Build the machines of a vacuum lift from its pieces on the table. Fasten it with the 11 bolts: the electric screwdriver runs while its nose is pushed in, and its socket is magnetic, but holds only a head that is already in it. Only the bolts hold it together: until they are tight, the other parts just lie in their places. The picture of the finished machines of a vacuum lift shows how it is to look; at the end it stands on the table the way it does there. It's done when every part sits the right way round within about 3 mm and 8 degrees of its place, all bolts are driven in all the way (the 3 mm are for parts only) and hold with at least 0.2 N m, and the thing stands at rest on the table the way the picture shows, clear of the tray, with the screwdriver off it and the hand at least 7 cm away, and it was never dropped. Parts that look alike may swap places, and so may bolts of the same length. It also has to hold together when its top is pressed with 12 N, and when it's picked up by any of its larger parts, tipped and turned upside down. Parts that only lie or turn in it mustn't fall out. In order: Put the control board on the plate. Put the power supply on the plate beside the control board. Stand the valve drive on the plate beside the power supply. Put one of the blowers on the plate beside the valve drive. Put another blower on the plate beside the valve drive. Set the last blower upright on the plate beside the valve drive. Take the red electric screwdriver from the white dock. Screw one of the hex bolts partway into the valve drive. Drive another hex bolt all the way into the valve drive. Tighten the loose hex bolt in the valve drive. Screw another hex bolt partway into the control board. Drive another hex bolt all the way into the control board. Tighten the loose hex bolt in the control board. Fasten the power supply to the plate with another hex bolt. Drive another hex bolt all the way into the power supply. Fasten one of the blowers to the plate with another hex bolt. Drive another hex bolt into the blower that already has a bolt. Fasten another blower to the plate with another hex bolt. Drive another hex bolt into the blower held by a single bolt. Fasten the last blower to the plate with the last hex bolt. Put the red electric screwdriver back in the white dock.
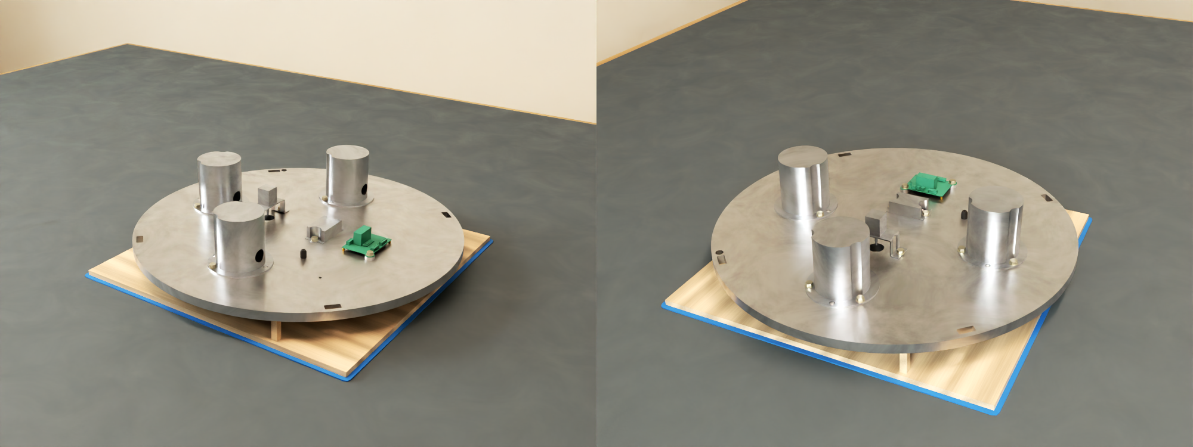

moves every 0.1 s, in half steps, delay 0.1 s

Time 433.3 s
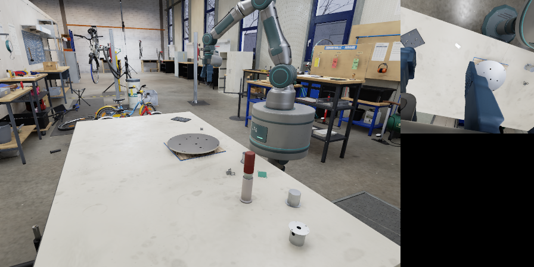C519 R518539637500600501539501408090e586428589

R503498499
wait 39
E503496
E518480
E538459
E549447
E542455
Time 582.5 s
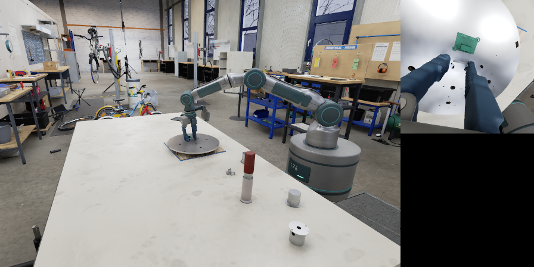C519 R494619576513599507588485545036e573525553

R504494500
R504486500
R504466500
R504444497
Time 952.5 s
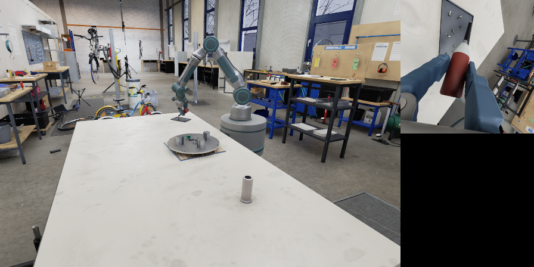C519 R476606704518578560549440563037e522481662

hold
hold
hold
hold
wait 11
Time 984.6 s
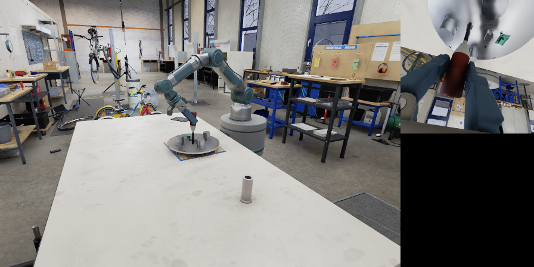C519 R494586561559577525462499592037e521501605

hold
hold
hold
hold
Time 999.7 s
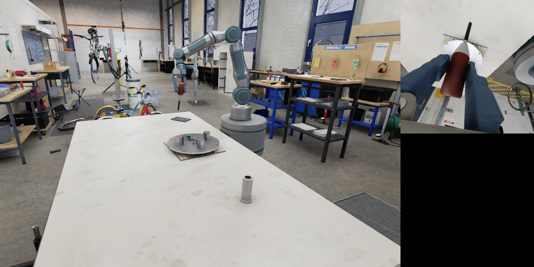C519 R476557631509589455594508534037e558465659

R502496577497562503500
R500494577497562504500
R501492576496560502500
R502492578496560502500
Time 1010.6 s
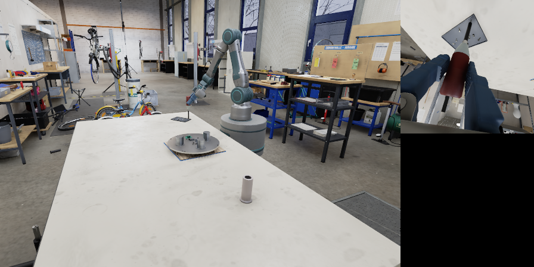C519 R480594710437576487520500402037e559467679

R510492500
R500490498501500494500
R489490495505500487500
R476496490507502477500
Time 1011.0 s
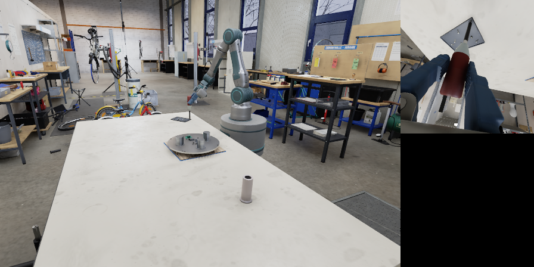C519 R481593710438578486522500402037e560467678

R466502486511504472500
R460508485511504468500
R460510485512504466500
R459514489512504464500
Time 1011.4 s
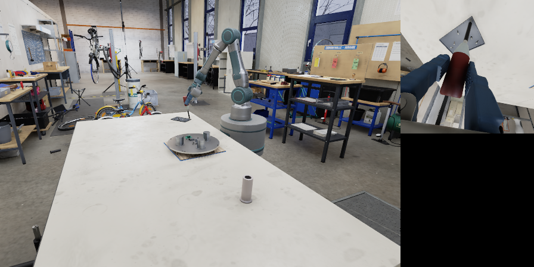C519 R474594708455589493520502402037e555467675

R459516489514504462500
R457524491515504458500
R453532490518506453500
R451540490519506447500
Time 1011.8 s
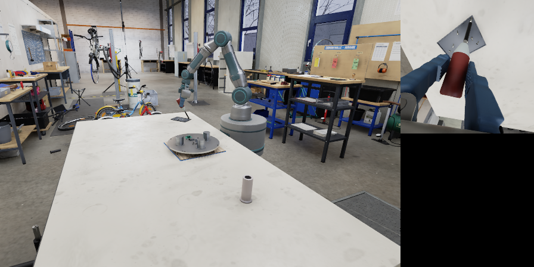C519 R464599705483599502519506402037e540472675

R453544489521506445500
R463544489519506451500
R475534492514504464500
R486520496509502477500
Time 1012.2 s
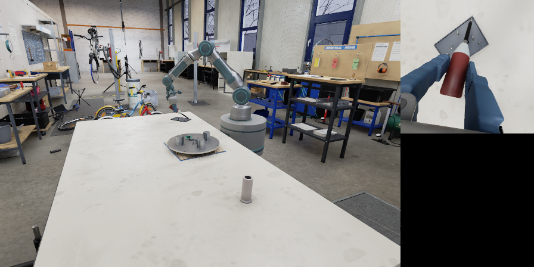C519 R454609703523596516518512402037e513489675

hold
hold
hold
hold
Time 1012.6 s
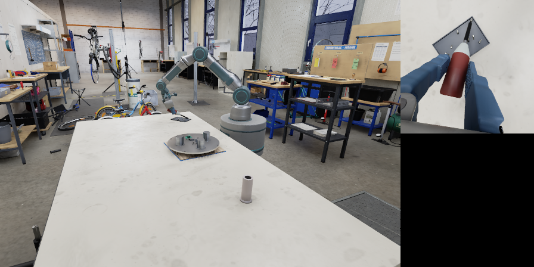C519 R452612703533593520518514403037e506496674

hold
hold
R502496498
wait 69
R506496501
R510498501
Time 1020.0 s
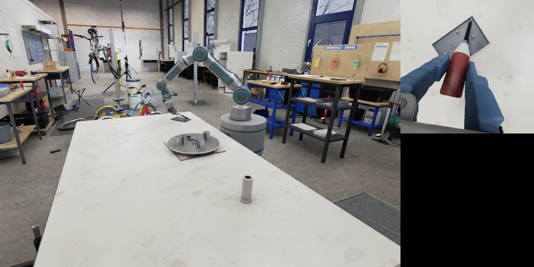C519 R452612703532593519518514403037e506496674

R512500502
R512502502
R512500500
R508498499
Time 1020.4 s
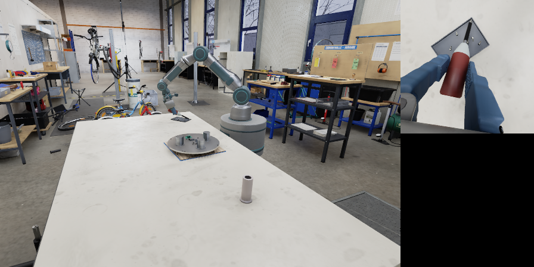C519 R454613703532593519518514403037e507495674

R504498501
R504500501
hold
R506496499
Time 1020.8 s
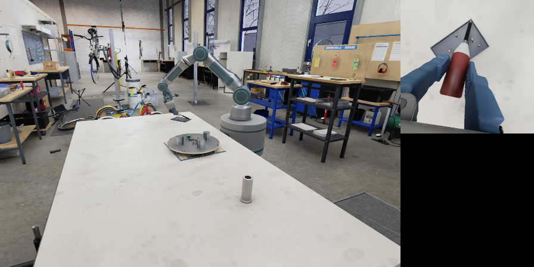C519 R455614704533592520518514403037e506495674

hold
R506494499
R504492499
R500488498
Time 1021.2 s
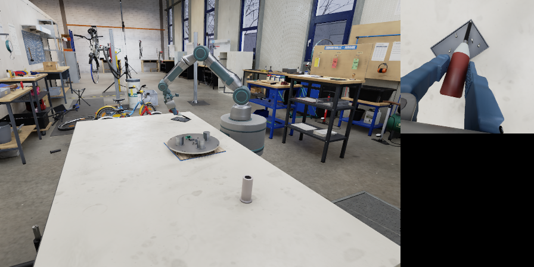C519 R455613703532593520518514403037e507494674

R490484497
R480480495
R477484493
R479488493
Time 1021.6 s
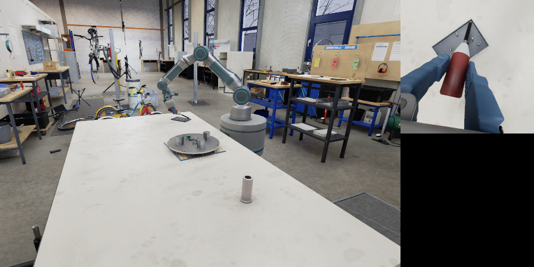C519 R453611703533593519518514403037e507495674

R488492496
hold
hold
hold
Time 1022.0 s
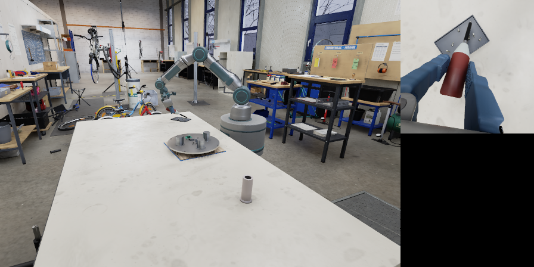C519 R450610702533593519518514403037e505496674

R502494498
hold
hold
hold
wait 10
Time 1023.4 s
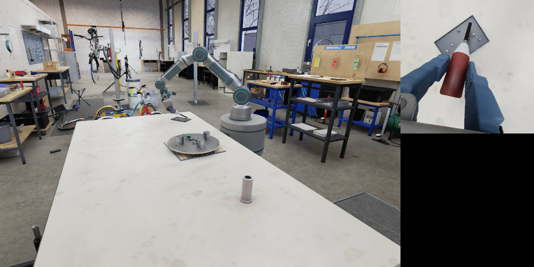C519 R450610702532593519518514403037e506496674

hold
hold
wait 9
R507494491498496500500
R513490476496492501500
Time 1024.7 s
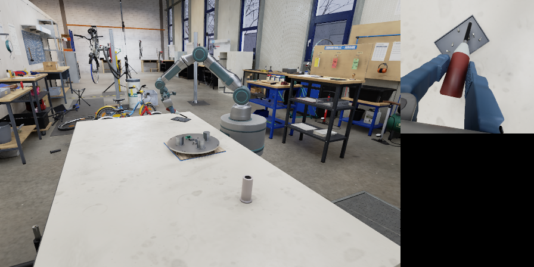C519 R450610702532593519518514403037e506496674

R521482453489484505500
R530476428485476508500
R539474414480472508500
R542472410479470509500
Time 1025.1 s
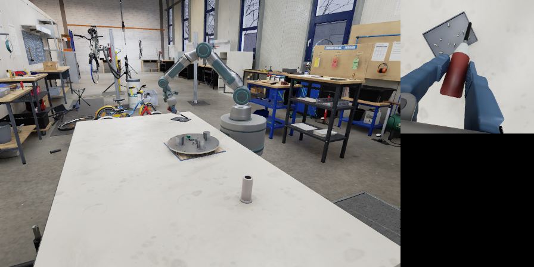C519 R455607690526595515532506405037e511490670

R543470409476468507500
R540468406477468508500
R539470403478468509500
R538472402477468507500
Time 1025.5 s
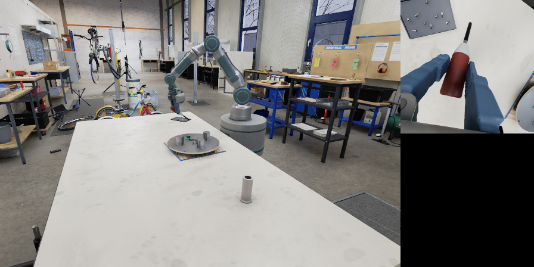C519 R463602671517598505553495416037e524479663

R541470402475468507500
R544466402477468507500
R545466403476470508500
R543470407477468508500
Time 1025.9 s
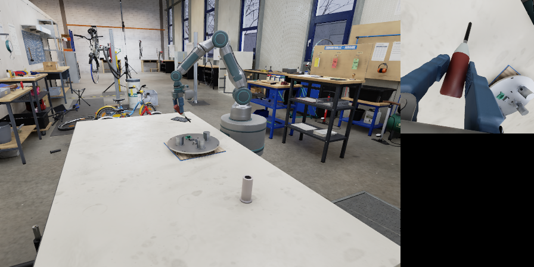C519 R473595647511599490574485435037e539471657

R540472406477468507500
R541472403476468508500
R544470400477468509500
R544466402477468509500
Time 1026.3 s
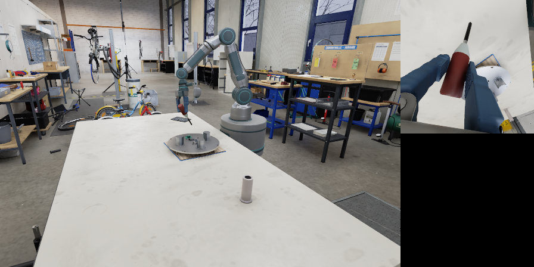C519 R480591629509597478587482455037e546469654

R542464404477468507500
R541466405475468507500
R543468405475468507500
R545468407475468508500
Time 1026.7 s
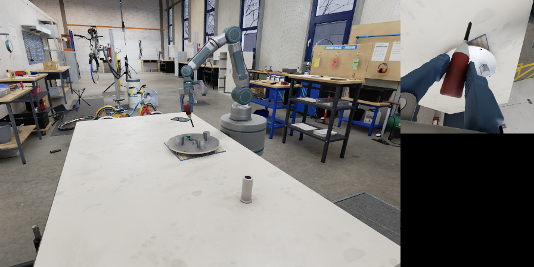C519 R489585609510593465596482480037e554466652

R543468407477468508500
R542470405477468508500
R542470405475468509500
R540470406474468509500
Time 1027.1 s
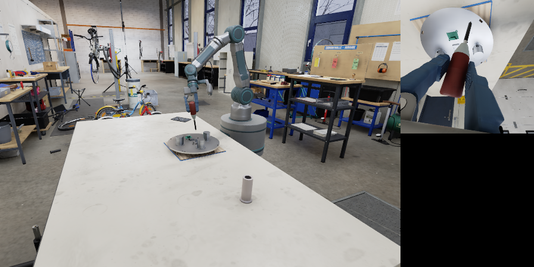C519 R498579588514587453599487506037e558466650

R538466405476468509500
R539464405477466508500
R535484417479472506500
R522516438483480504500
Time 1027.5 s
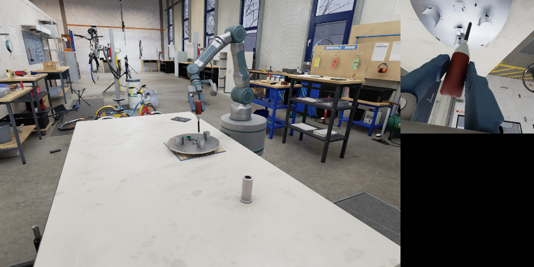C519 R507574568521580444595496531037e558466646

R508534463489488503500
R498536482
R497524497
R499508502
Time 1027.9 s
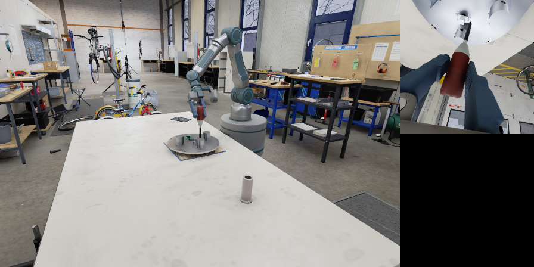C519 R508582561525577441592500538037e551469639

hold
hold
hold
hold
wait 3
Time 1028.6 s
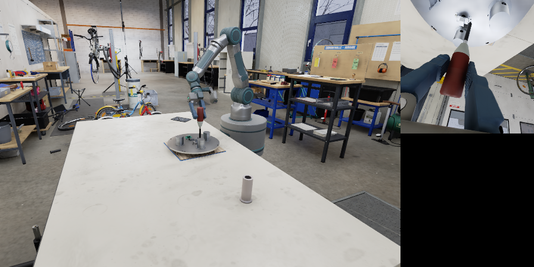C519 R508582561525577441592500538037e551469639

hold
hold
hold
hold
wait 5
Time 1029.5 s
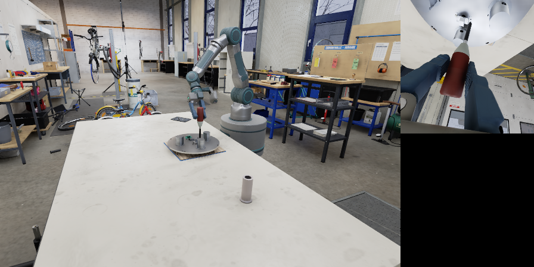C519 R508582561525577441592500538037e551469639

hold
hold
hold
hold
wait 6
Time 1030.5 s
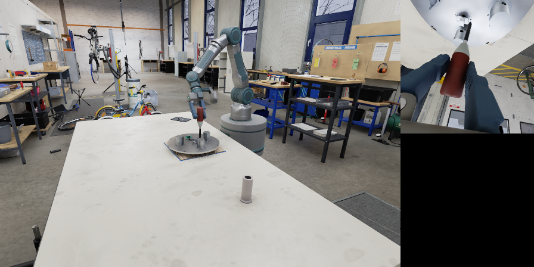C519 R508582561525577441592500538037e551469639

hold
hold
hold
hold
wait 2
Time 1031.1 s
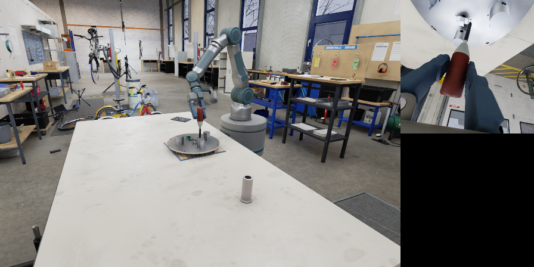C519 R508582561525577441592500538037e551469639

hold
hold
hold
hold
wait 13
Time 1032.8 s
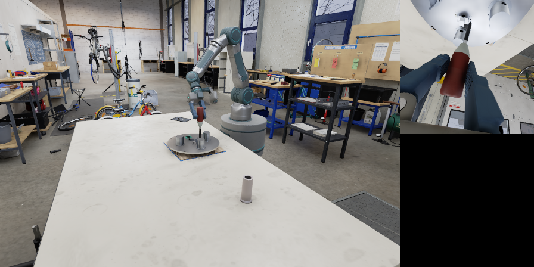C519 R508582561525577441592500538037e551469639

hold
hold
hold
hold
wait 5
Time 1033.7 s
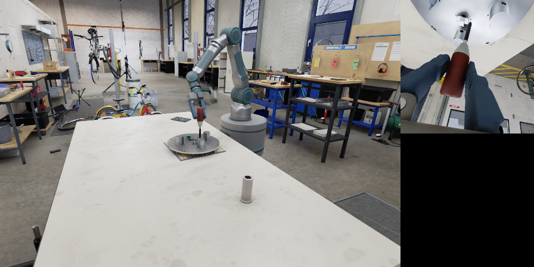C519 R508582561525577441592500538037e551469639

hold
hold
R499500502
R497504503
R497506503
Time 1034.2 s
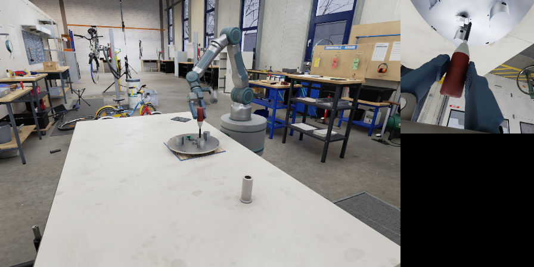C519 R508582561525577441592500538037e551469639

R498506504
R501506503
hold
R502500501
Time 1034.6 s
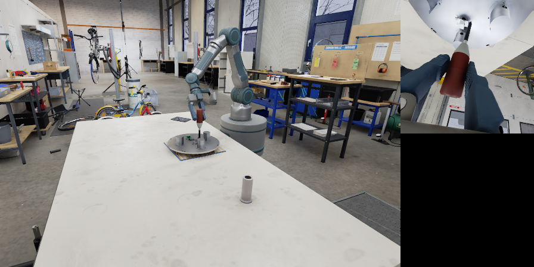C519 R507585561525577441592500538037e549470638

hold
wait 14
R501496503
R503494503
R504490502
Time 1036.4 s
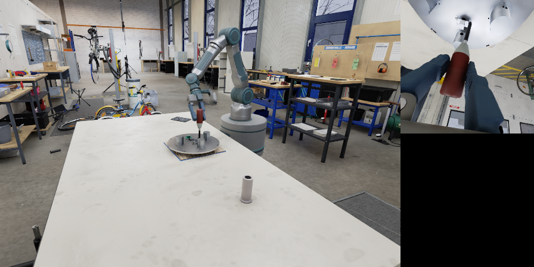C519 R508585561525577441592500538037e549470638

R503488499
R502492501
R501498503
R501502503
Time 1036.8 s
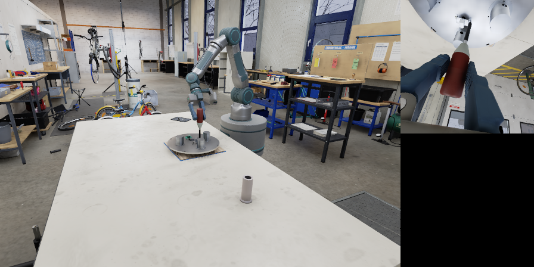C519 R508584561525577441592500538037e550469638

hold
R501500503
hold
R501498503
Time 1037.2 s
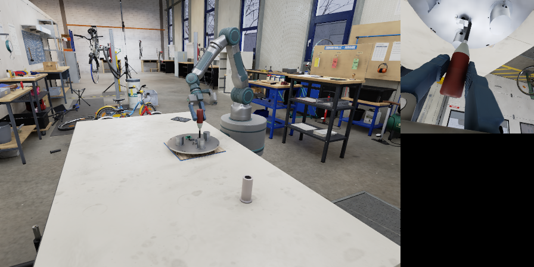C519 R508585561525577441592500538037e549470638

hold
hold
hold
hold
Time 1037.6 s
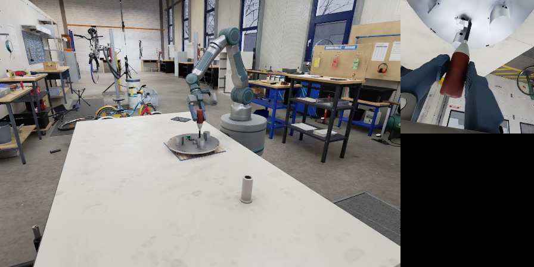C519 R508585561525577441592500538037e549470638

hold
hold
hold
hold
hold
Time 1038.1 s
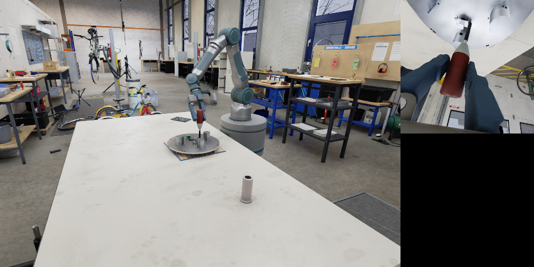C519 R508585561524577441592500538037e549470638

hold
hold
hold
hold
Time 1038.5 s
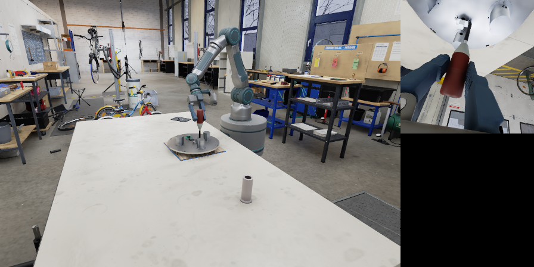C519 R508585561525577441592500538037e549470638

hold
hold
R502498501
R502500501
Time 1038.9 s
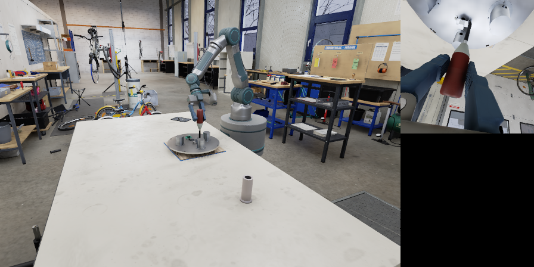C519 R508585561525577441592500538037e549470638

R502500501
R501500503
hold
R501498503
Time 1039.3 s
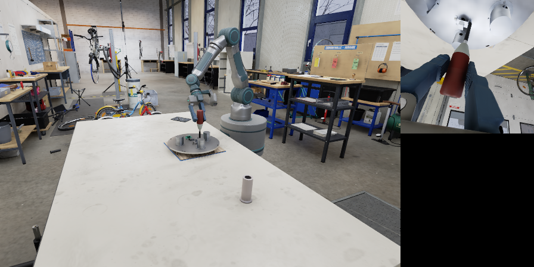C519 R508586561525577441592500538037e548470638

R501498503
hold
hold
hold
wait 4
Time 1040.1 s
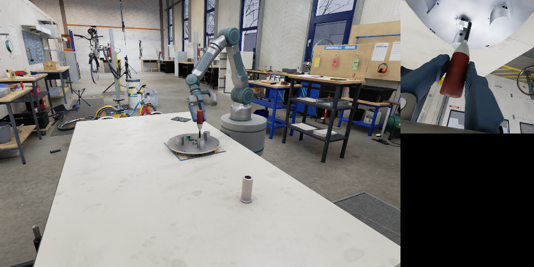C519 R508586561525577441592500538037e548470638

R501498503
hold
hold
hold
hold
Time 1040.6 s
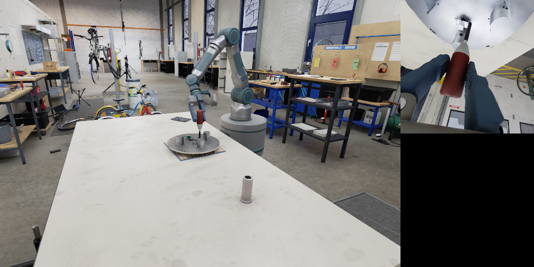C519 R508586561525577441592500538037e548470638

hold
R501498503
R501500503
R502502501
R500504500
R500504500
R502504501
R502504501
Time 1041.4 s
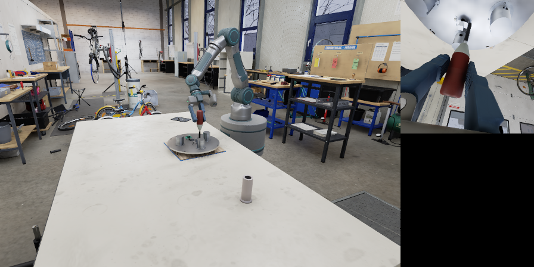C519 R508586561525577441592500538037e548470637

R502504501
R502504501
R501504503
hold
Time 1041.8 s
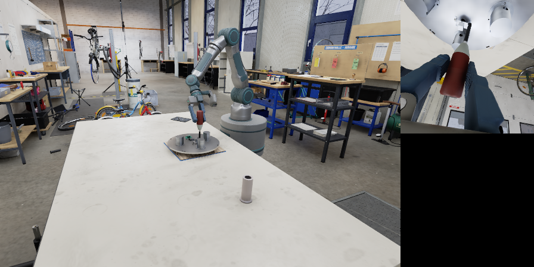C519 R508587561525577441592500538037e548470637

R500504500
hold
hold
R502504501
